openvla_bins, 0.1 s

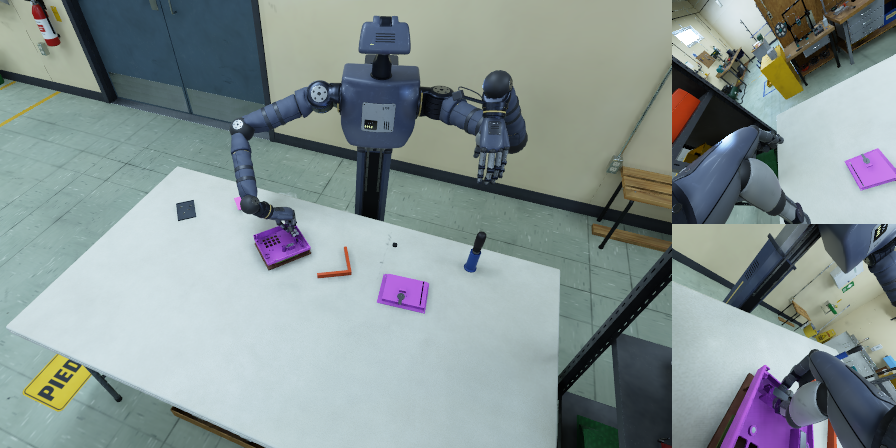R -186 17 1693, 24 74 63, 87 -45 19, 0, tips 15 36 124, 16 57 125, 6 45 63, -10 43 56, -22 42 51. L 404 -161 1174, 0 70 72, 10 -71 70, 96, tips 15 12 123, 21 -106 124, 4 -106 125, -13 -107 122, -28 -104 102. Base. Camera 2042, 0 -70 -71

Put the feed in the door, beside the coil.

129 127 129 124 124 134 1 128 128 128 128 128 128 128 128 128 128 128 128 128 128 128 128 128 128 128 128 128 255 128 128 128 128 128 128 128 128 128 128 128 128 128 128 128 128 128 128
